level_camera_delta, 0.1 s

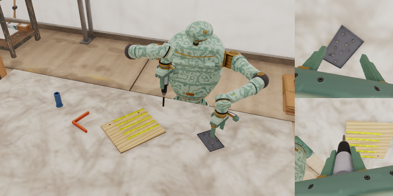R 95 923 1302, 0 100 1, -64 1 -77, 31. L 390 1137 1159, 0 100 -2, -71 -1 -70, 80. Base. Camera 1240, 0 61 79, 100 0 0

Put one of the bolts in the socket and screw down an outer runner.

R500499500500500500490 L499503499495470502490 B500500500
